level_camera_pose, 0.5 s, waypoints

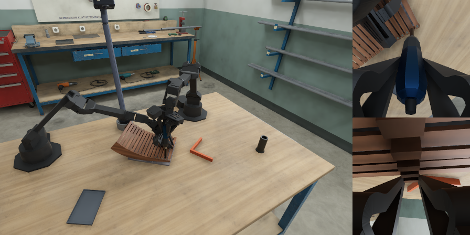R 5 700 806, 69 71 -13, 18 0 98, 17. L -28 552 719, -14 98 -14, 72 0 -70, 27. Camera 751, 2 54 84, 100 -4 0
R501675451569571487518500598017 L493638430486598486572500430027

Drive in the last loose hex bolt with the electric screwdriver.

R501675451569571487518500598007 L493638430486598485572500430017
